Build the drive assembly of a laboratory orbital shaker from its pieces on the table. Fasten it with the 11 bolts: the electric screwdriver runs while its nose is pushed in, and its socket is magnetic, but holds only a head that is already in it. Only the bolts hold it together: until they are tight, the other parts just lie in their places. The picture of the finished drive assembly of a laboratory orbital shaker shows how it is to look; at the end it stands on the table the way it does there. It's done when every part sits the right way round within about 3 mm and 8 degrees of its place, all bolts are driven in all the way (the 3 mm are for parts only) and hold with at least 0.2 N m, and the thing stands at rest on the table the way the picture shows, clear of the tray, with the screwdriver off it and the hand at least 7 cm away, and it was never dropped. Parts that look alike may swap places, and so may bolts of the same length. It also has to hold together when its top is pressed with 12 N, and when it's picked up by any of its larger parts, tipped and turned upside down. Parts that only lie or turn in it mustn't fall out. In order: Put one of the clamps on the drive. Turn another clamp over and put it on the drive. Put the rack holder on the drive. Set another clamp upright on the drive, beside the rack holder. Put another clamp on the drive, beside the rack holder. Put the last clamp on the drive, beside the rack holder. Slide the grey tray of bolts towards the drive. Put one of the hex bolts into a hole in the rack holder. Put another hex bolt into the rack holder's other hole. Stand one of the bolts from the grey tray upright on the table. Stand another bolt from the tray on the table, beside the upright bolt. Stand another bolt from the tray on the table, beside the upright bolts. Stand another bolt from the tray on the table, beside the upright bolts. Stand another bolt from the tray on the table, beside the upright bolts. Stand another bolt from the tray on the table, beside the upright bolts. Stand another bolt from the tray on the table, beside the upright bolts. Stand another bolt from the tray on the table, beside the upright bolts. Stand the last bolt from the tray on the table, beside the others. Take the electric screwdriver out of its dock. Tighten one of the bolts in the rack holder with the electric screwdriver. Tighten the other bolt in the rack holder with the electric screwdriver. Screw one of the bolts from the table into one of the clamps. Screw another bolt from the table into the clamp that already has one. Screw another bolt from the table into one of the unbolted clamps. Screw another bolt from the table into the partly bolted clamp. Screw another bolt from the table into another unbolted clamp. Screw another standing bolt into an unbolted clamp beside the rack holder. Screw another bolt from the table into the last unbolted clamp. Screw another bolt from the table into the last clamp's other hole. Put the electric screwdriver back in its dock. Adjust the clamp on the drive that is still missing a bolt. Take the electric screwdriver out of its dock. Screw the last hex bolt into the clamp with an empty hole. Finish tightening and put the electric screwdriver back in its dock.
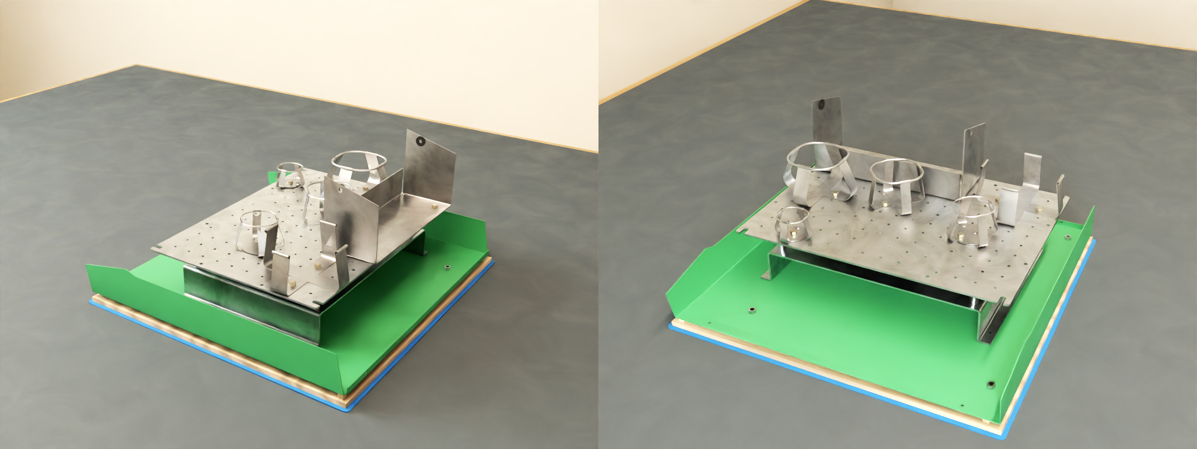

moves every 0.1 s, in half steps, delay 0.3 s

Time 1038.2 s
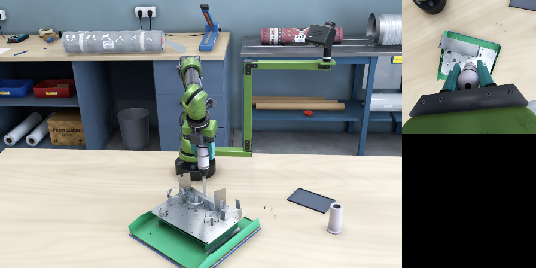C526 R500666541509595529595500469038e488611603

R602498505498512499500
R599498526498512499500
R590496551500514500500
R577496568501512498500
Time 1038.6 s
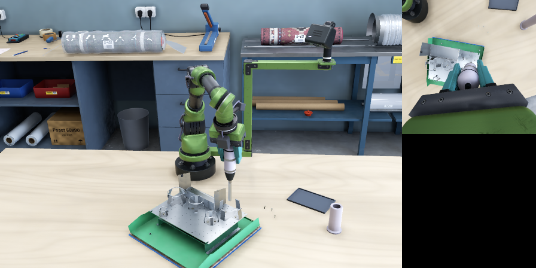C526 R521666535512595529592500461038e495617594

R561498583501512498500
R547502589500512500500
R538518589500510500500
R533538577500508500500
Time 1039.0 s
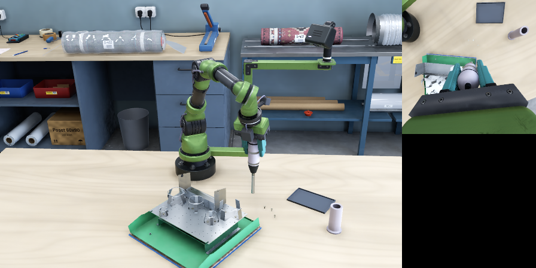C526 R539666547515595527588499453038e500614601

R525566554500506500500
R517586529502504501500
R510592515
R507584506500502500500
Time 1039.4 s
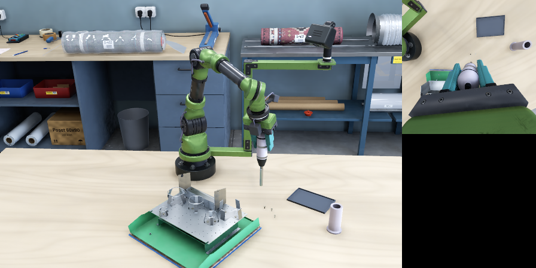C526 R547672565517595526585499447038e498607616

R503562503
R502540501
R500518500
hold
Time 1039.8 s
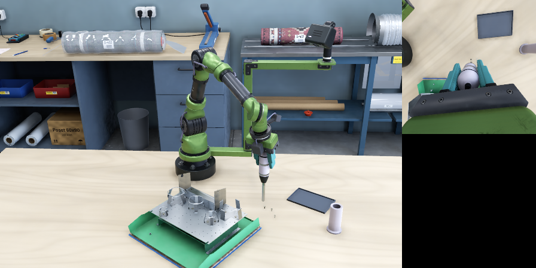C526 R549691568518595526584500445038e500608614

hold
hold
hold
hold
hold
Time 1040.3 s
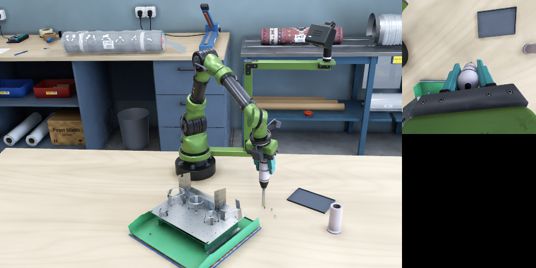C526 R550695568518595526584499445038e501609613

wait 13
R501500502
R508504508502502501500
R511504511502504501500
R508502508
hold
hold
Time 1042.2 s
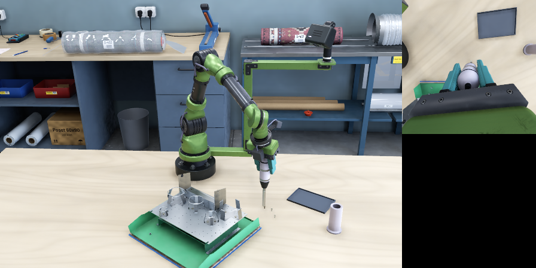C526 R551696569518595527583500444038e501609613

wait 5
R500502500
R500504500
R500504500
hold
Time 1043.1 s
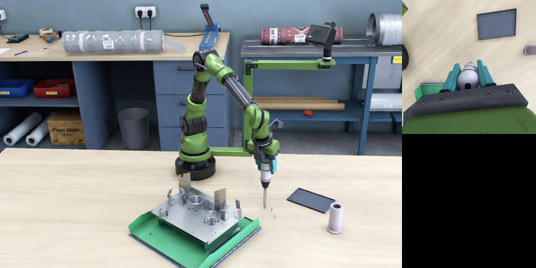C526 R551696570518595526583500444038e501609613

hold
hold
hold
hold
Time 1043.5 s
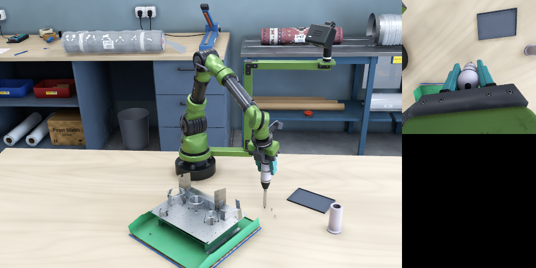C526 R551697570518595526583500444038e502609613

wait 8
R500494500
R500482500
R498464499
R493444494500498500500
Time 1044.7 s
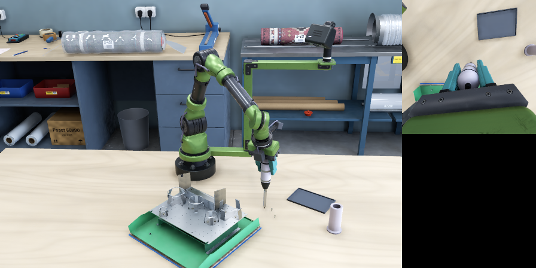C526 R551697570518595526583500444038e501609613

R485432488500494500500
R467432477500488500500
R451438468500482500500
R436442460500478500500
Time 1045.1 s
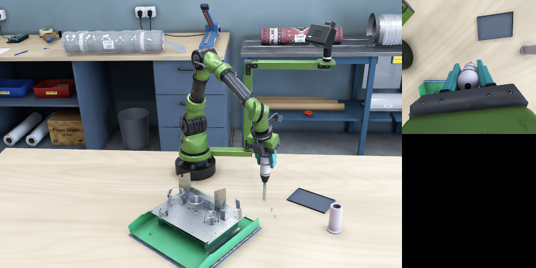C526 R550688569518595527583500445038e500608615

R428444458500476500500
R423446456500474500500
R420448460500474500500
R419448464498474499500
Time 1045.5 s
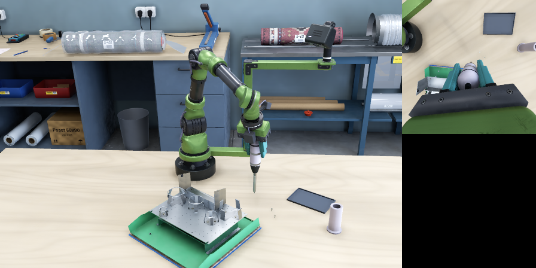C526 R539675562514595529590500457038e497607615

R416450467498472499500
R411460470500472500500
R407472475500472500500
R408484481500472500500
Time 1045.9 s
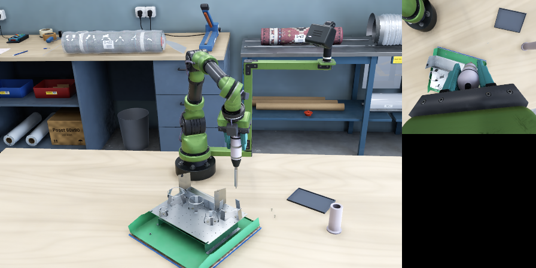C526 R522663554509595530597499475038e494608611

R414498487500474500500
R432520492499478502500
R450540495499484502500
R468558498500490500500
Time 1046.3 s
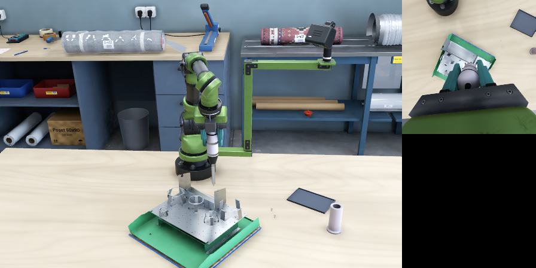C526 R502658549503595531600499495038e490609608

R482564499500494500500
R494554500
R498536499
R500516500
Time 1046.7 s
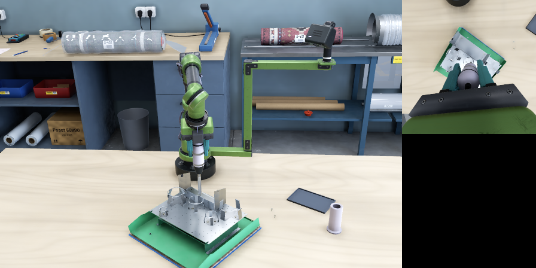C526 R492668548499595532600499505038e488609608

hold
hold
hold
hold
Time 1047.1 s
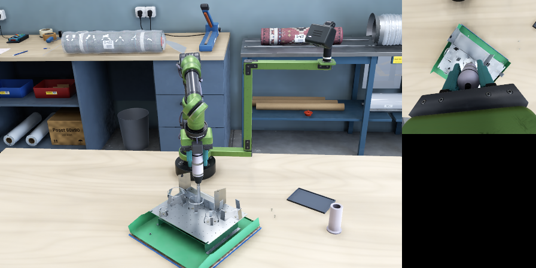C526 R492675548498595532600500506038e488610607

hold
hold
hold
hold
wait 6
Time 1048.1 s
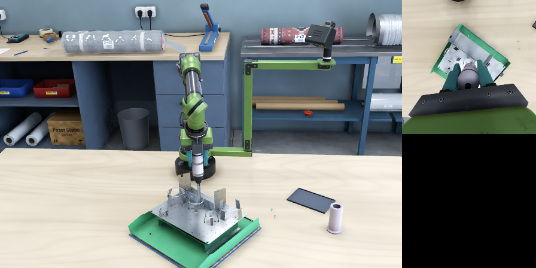C526 R492675548498595531600500506038e488610607

hold
hold
hold
hold
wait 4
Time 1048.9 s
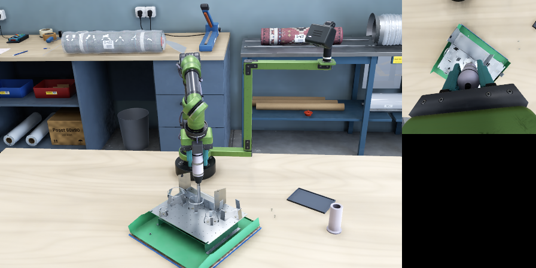C526 R492675548498595531600500506038e488610607

hold
hold
hold
hold
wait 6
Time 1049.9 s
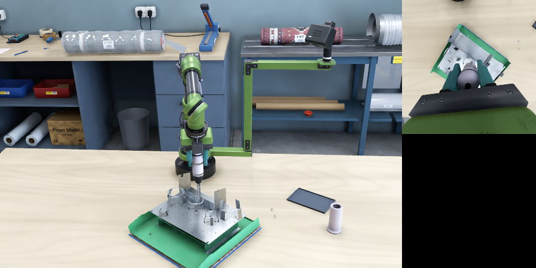C526 R492675548498595531600500506038e488610607

hold
hold
hold
hold
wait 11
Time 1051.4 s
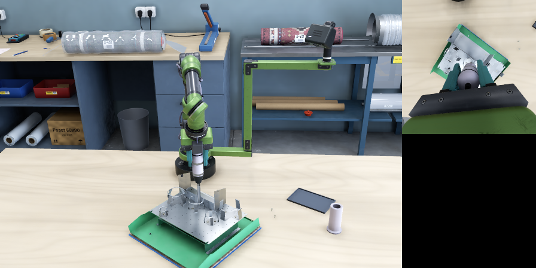C526 R492675548498595531600500506038e488610607

hold
hold
hold
hold
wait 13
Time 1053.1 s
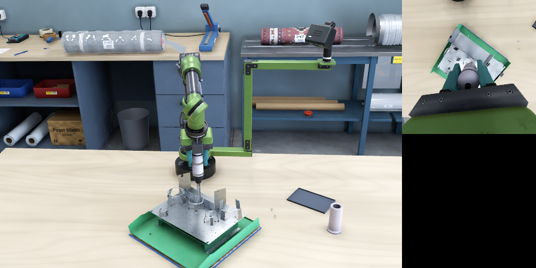C526 R492675548498595531600500506038e488610607

hold
hold
hold
hold
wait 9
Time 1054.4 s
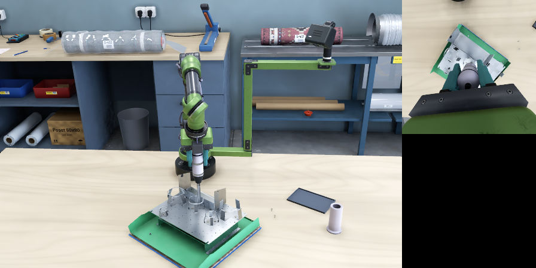C526 R492675548498595531600500506038e488610607

hold
hold
hold
hold
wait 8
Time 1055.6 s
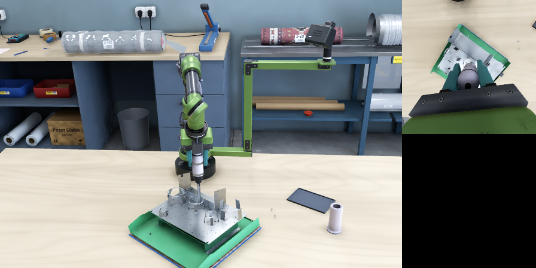C526 R492675548498595531600500506038e488610607

hold
hold
hold
hold
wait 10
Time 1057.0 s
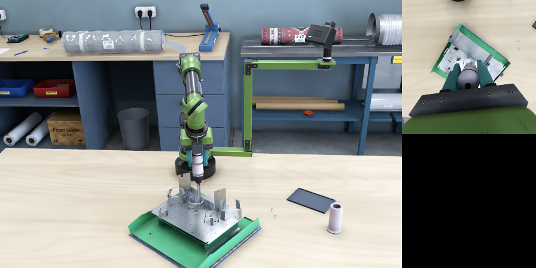C526 R492675548498595531600500506038e488610607

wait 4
R500490500
R500476500
R498458499
R493446502
R483452508500498500500
R469470515500496500500
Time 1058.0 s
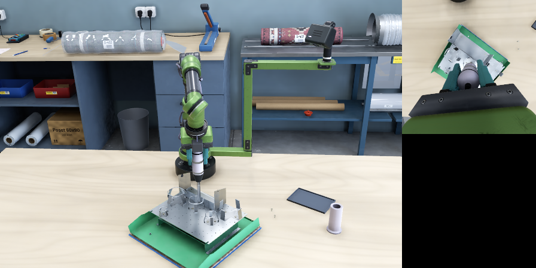C526 R492673548499595531600500506038e488609607

R453486521500494500500
R441494528500492500500
R440502530500492500500
R454510523500494500500
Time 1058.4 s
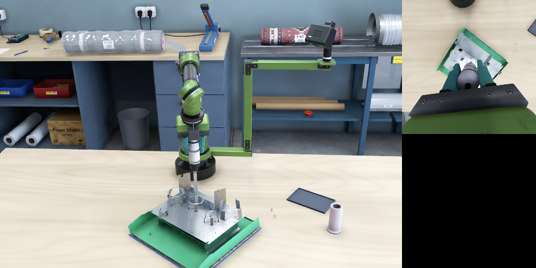C526 R488664550498595531600500507038e487608610

R474524514
R488540507500498500500
R495546503
R498540499
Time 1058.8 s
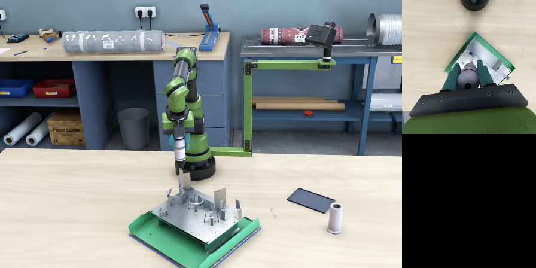C526 R477665556497595531599499512038e485606615

R500526500
hold
hold
R501498498
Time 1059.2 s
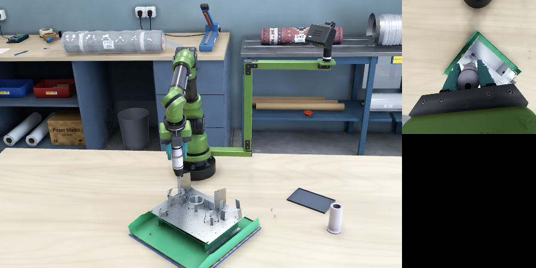C526 R475674556497595531599499514038e484606615

hold
hold
hold
hold
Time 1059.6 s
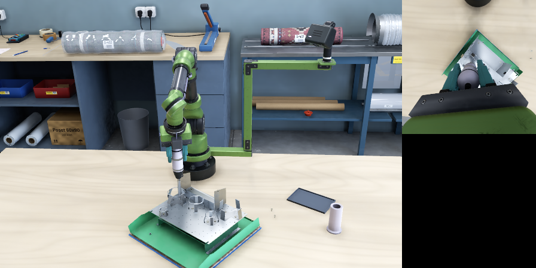C526 R475675556497595531599499513038e484607615

hold
hold
hold
hold
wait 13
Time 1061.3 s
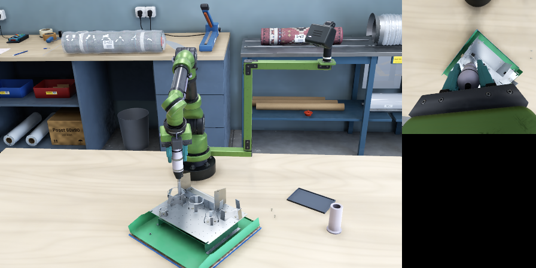C526 R475675556497595531599499513038e484607615

hold
hold
hold
hold
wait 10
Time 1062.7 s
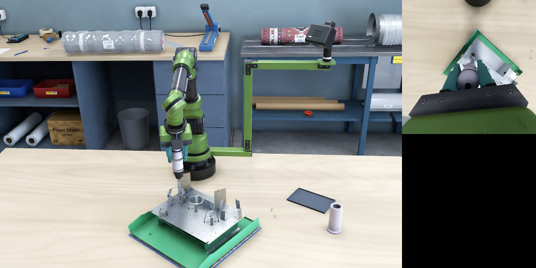C526 R475675556497595531599499513038e484607615

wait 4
R502502501
R503512497501500502500
R503516495
R503510497
hold
hold
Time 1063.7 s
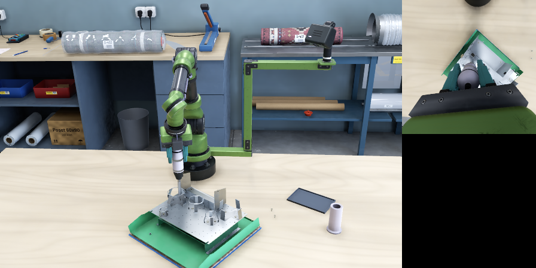C526 R475677556496595531599500513038e484607614

hold
hold
hold
hold
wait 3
